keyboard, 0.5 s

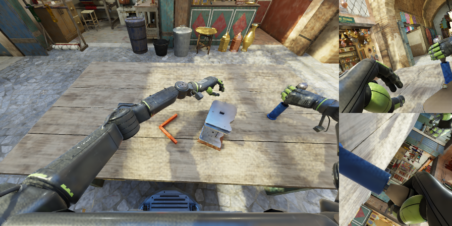R 612 422 487, 24 27 93, -97 7 23, 0, tips 15 42 123, 21 49 124, 5 42 122, -12 47 122, -27 54 109. L 259 413 488, 75 66 6, -55 66 -51, 13, tips 15 -33 125, 24 -60 126, 6 -61 125, -10 -41 66, -21 -39 59. Base. Head 0 50. Camera 563, 0 77 64, 100 0 0

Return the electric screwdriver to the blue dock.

R> f6 L> x1
